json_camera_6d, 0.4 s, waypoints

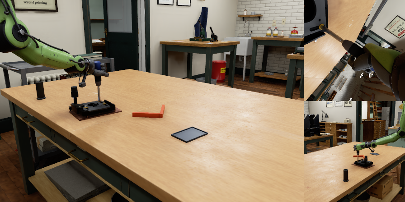R -197 -142 1211, 87 -1 50, -50 -9 86, 0, tips 36 61 104, 20 35 72, 6 33 72, -9 29 68. Base. Camera 389, -1 -96 -29
{"arm": {"position": [-0.197, -0.142, 1.211], "rotation": [-0.040, 0.996, 0.079, -0.496, -0.089, 0.864], "gripper": 0.000, "thumb": [0.036, 0.061, 0.104], "index": [0.020, 0.035, 0.072], "middle": [0.006, 0.033, 0.072], "ring": [-0.009, 0.029, 0.068]}, "base": [0.000, 0.000, 0.000]}

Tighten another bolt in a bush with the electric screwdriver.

{"arm": {"position": [-0.196, -0.140, 1.210], "rotation": [-0.036, 0.997, 0.073, -0.503, -0.081, 0.861], "gripper": 0.000, "thumb": [0.035, 0.063, 0.102], "index": [0.020, 0.044, 0.057], "middle": [0.006, 0.042, 0.056], "ring": [-0.009, 0.040, 0.050]}, "base": [0.000, 0.000, -0.001]}
